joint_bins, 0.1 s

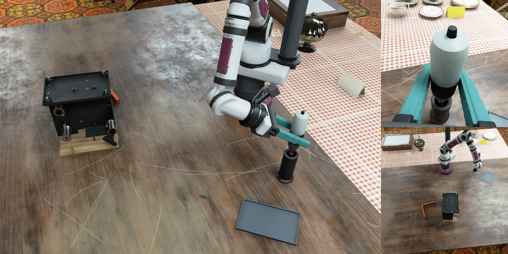R joints -5 38 114 34 88 1, 272 222 156, -38 80 -47, 91 43 -1, 37. Camera 1024 250 795, -68 -31 -66, -42 91 1

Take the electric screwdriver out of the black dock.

129 115 130 124 135 136 0
